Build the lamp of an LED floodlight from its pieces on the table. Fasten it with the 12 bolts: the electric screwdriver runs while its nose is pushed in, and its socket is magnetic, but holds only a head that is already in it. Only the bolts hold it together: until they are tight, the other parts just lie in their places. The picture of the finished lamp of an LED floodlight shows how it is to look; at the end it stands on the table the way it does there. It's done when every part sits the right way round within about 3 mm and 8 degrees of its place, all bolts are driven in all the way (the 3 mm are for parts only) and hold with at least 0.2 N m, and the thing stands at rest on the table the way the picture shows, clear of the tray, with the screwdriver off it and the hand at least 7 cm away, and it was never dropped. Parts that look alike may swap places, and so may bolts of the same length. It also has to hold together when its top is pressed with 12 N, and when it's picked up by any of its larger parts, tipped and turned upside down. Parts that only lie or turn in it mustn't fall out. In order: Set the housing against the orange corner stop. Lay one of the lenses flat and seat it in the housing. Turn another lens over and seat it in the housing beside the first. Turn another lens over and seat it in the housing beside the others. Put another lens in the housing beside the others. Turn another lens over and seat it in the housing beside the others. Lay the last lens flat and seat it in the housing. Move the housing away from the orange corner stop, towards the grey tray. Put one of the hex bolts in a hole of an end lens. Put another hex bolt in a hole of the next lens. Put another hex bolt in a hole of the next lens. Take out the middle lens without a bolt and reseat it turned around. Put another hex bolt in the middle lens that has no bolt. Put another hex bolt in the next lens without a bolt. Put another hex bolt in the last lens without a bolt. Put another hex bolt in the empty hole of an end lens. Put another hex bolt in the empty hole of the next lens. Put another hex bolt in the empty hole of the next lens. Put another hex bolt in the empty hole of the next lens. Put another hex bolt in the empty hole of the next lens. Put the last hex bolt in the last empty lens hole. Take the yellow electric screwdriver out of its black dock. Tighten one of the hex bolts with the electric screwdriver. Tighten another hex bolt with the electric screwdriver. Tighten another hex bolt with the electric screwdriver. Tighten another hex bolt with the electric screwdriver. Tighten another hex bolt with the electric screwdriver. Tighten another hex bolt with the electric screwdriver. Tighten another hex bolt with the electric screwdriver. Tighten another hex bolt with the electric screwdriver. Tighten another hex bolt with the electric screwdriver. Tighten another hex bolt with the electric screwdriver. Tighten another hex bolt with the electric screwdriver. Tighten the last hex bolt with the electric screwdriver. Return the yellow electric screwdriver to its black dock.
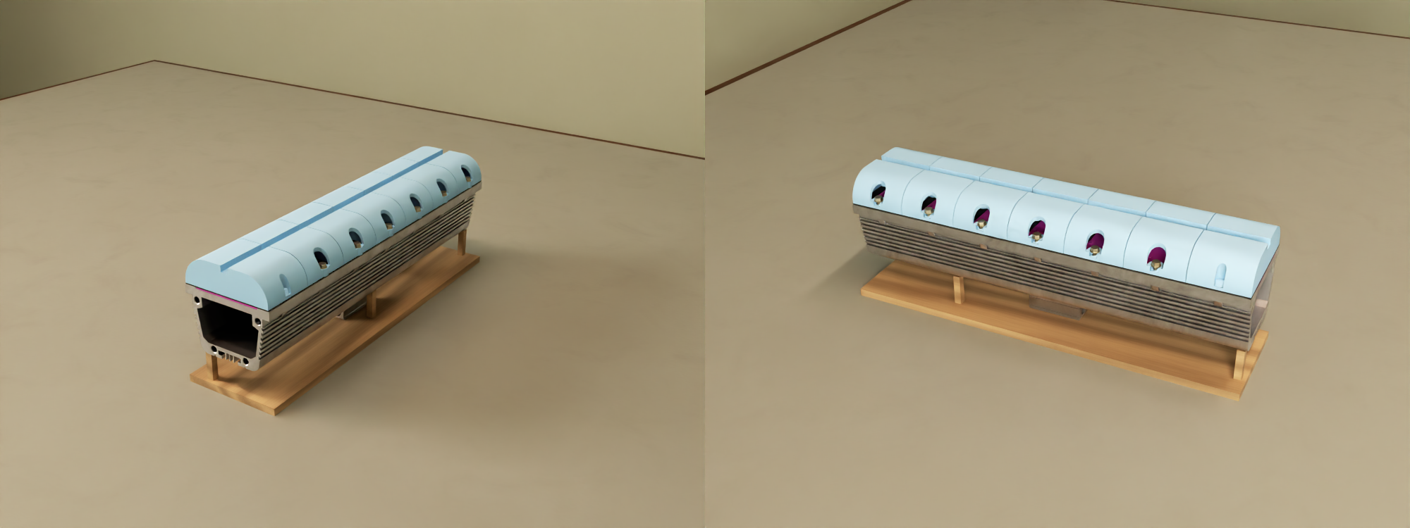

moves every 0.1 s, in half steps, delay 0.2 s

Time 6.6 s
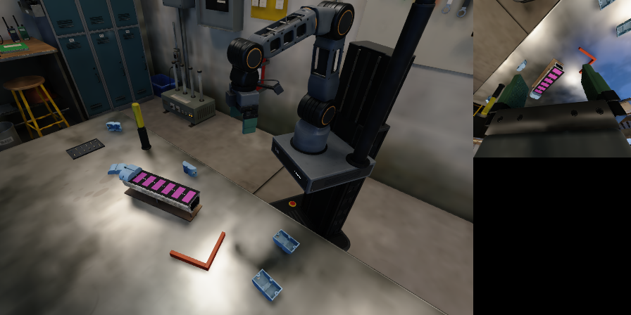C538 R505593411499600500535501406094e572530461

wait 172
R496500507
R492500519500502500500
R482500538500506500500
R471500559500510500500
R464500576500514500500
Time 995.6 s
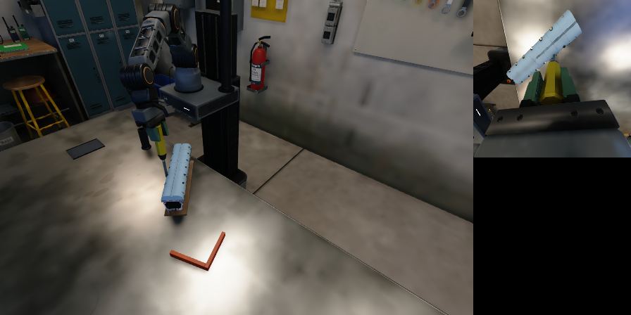C538 R438612418518598490455499411030e433538504

hold
R500514500
hold
R500514500
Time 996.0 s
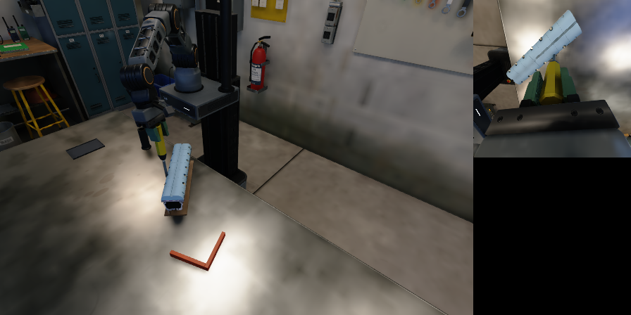C538 R438612418518598490455499410030e433538504

hold
R500514500
hold
R500514500
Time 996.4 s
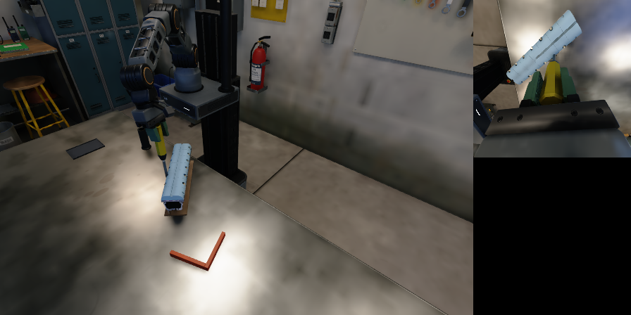C538 R438612418518598490455499410030e433538503

hold
hold
hold
hold
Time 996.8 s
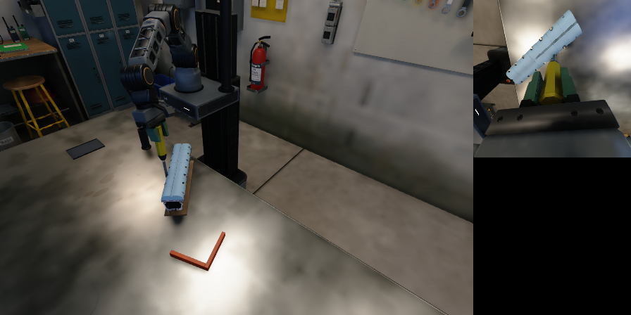C538 R438612418518598491456499410030e433538503

hold
hold
hold
hold
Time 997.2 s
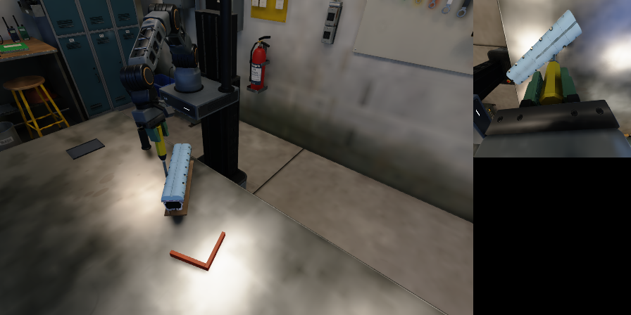C538 R438612418518598490455499410030e433538503

hold
hold
hold
hold
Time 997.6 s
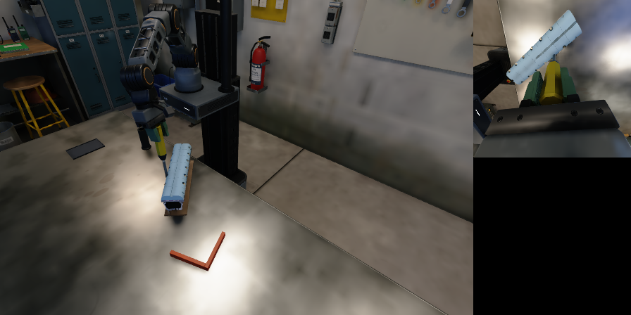C538 R438612418518598490455499410030e433538503

hold
hold
hold
hold
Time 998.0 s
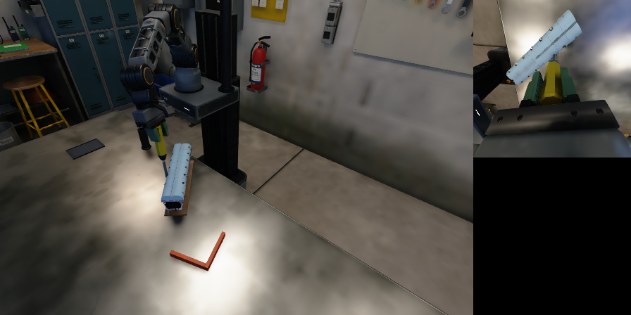C538 R438612418518598490455499410030e433538503

hold
hold
hold
hold
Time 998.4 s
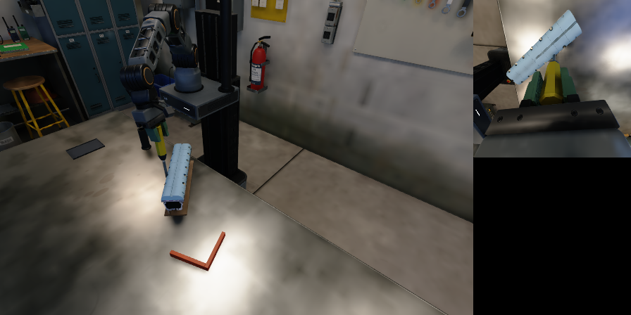C538 R438612418518598490455499410030e433538503

hold
hold
hold
hold
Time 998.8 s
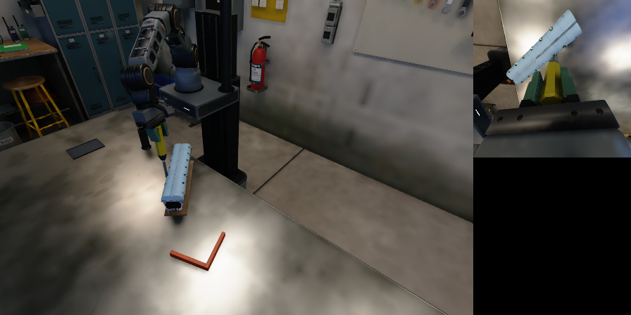C538 R438612418518598490455499410030e433538503

hold
hold
hold
hold
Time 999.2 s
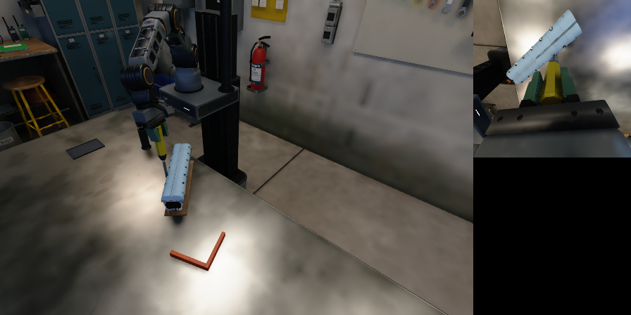C538 R438612418518598490455499410030e433538503

hold
R500508500
R500496500
R501482498
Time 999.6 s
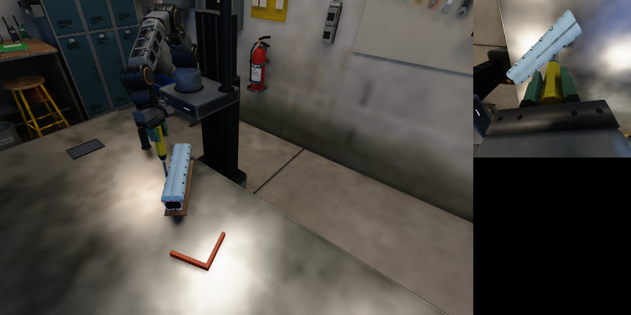C538 R438612418518598490455499410030e433538504

R501470496
R501462481
R501478455
R502496443
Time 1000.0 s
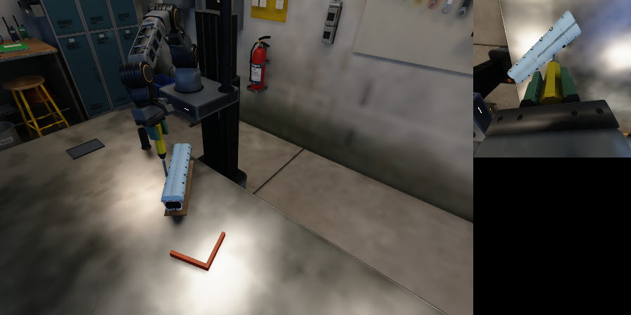C538 R438607417518598491455499411030e433538503

R502506458
R502502479
R500500493
hold
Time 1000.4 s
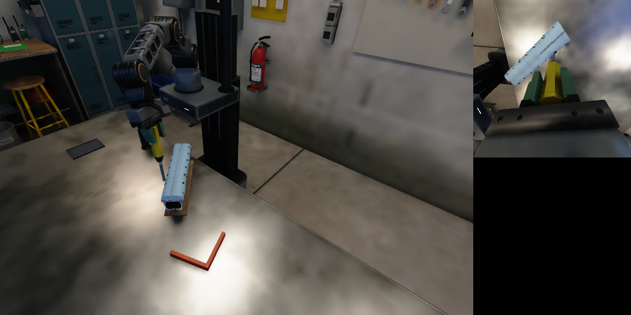C538 R439607408518598491455500411030e434549496

hold
hold
hold
hold
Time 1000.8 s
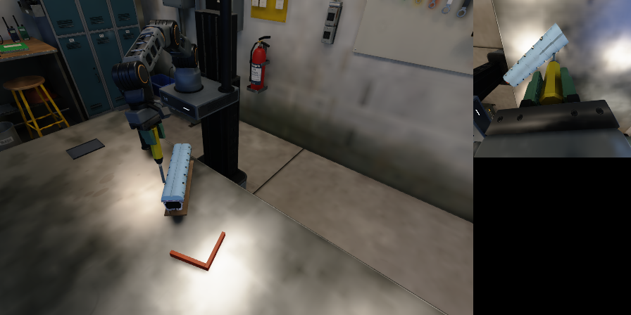C538 R439607407518598491455499411030e433549496

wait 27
R502504501
R502508501
R502510501
R500508500
R500506500
R499506502
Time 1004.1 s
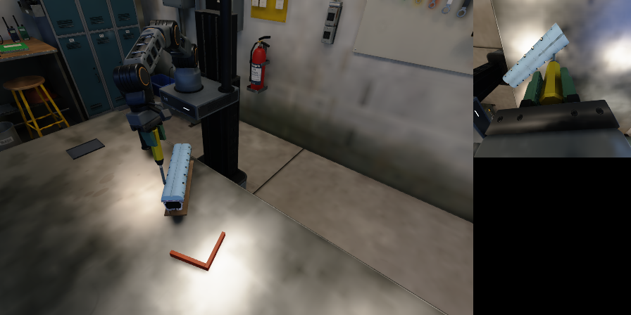C538 R439609407518598491455499411030e434549496

R500508500
R500510500
hold
hold
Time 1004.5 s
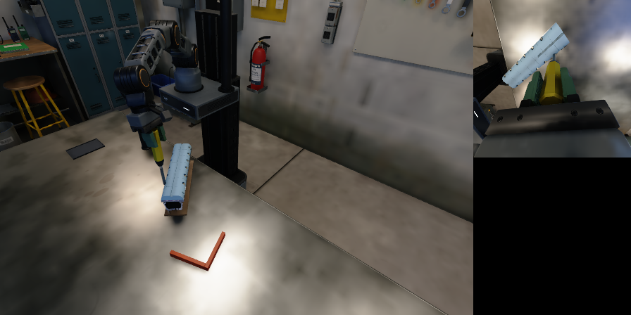C538 R439610407518598491455499411030e434550496

hold
hold
R500506500
hold
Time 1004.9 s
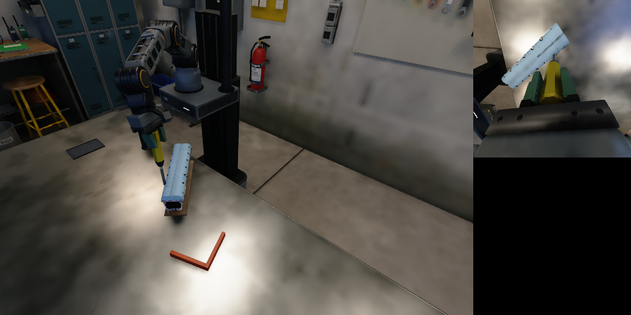C538 R439610407518598490455499411030e434549496

hold
hold
hold
hold
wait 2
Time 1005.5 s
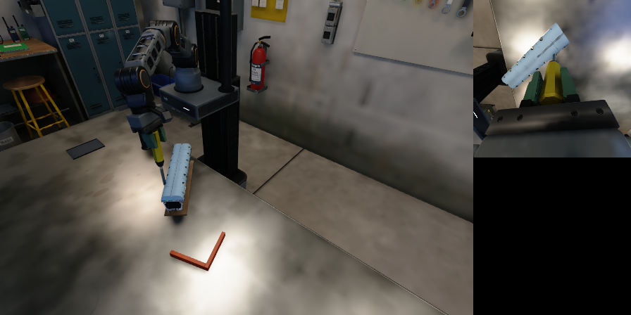C538 R439610407518598490455499411030e434550496

hold
hold
hold
hold
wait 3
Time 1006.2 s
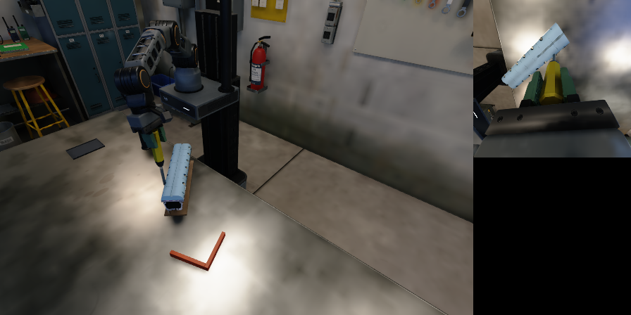C538 R439610407518598490455499411030e434550496

hold
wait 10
R500508500
R500512500
R500512500
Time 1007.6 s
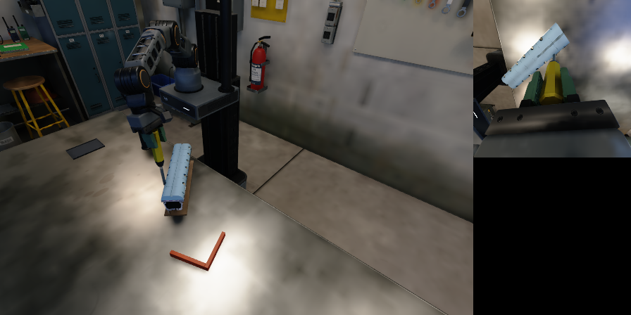C538 R439610407518598490455499411030e434550496

R500512500
R500512500
R500512500
R500512500
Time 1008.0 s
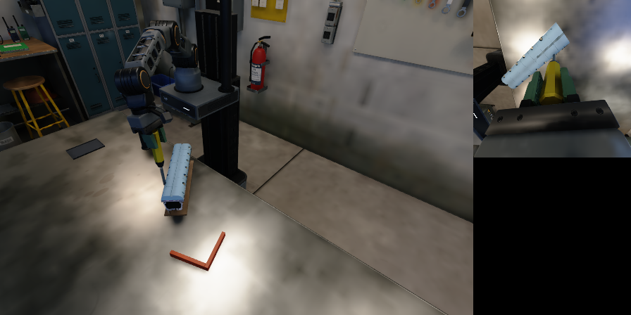C538 R439611407518598490455499411030e434550496

R500514500
hold
hold
R501514498
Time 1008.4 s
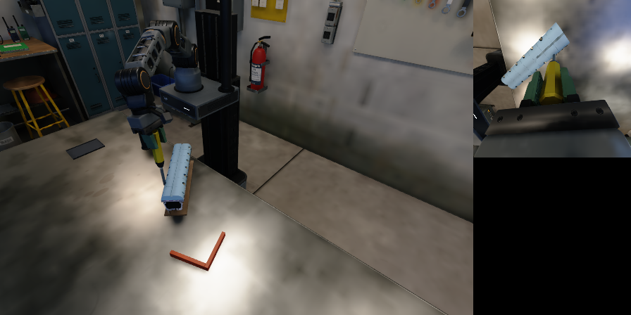C538 R439611407518598490455499411030e434550496

hold
R500514500
R500514500
hold
